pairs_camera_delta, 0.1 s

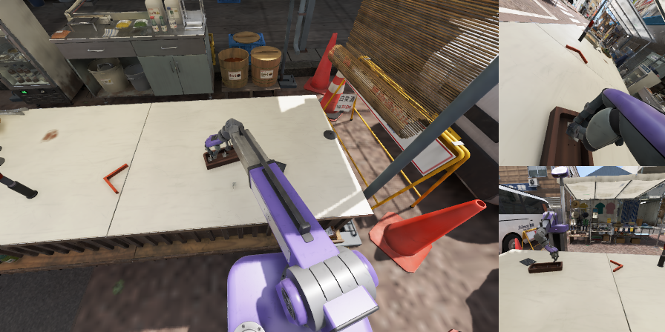R -194 -67 1049, -6 56 83, -99 -11 1, 0, tips 16 43 120, 24 56 121, 6 57 123, -8 29 67, -18 31 59. Base. Head -5 54. Camera 1653, 0 -59 -81

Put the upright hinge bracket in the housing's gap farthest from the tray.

position x=-3 y=-13 z=+19 rotation rx=-0.5 ry=-10.0 rz=-13.1 thumb thumb_x=+1 thumb_y=+5 thumb_z=-2 index index_x=-1 index_y=-3 index_z=-1 middle middle_x=+0 middle_y=-2 middle_z=-1 ring ring_x=-1 ring_y=+0 ring_z=-2 little little_x=+1 little_y=+0 little_z=+1
